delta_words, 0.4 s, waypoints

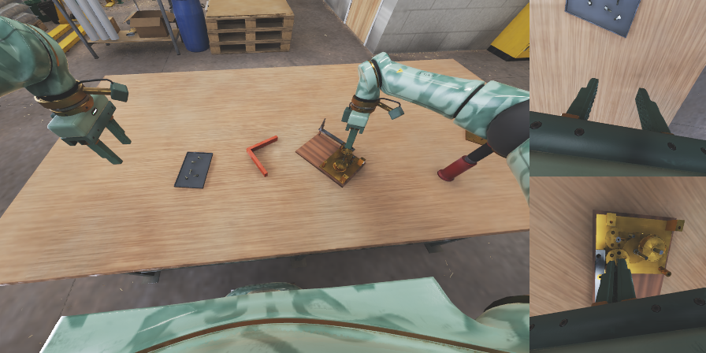R 283 438 410, 3 97 -22, -49 -18 -85, 2. L -352 326 287, 0 100 0, 8 0 -100, 54. Base. Camera 508, 0 84 54, 100 0 0

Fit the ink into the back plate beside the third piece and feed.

R up 1 near 2 tipaway 0 close 2 L right 0
